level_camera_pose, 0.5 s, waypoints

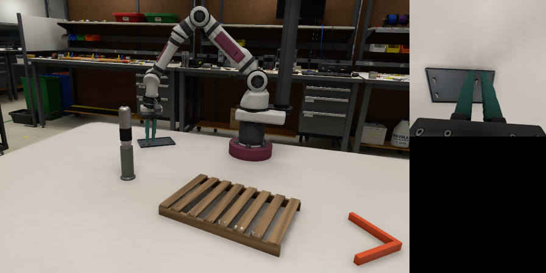R -208 388 1149, -7 100 6, -94 -4 -34, 12. Camera 428, 1 31 95, 100 -3 0
R448597537493600506406496466012

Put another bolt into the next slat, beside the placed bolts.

R445601543496599511405500468012
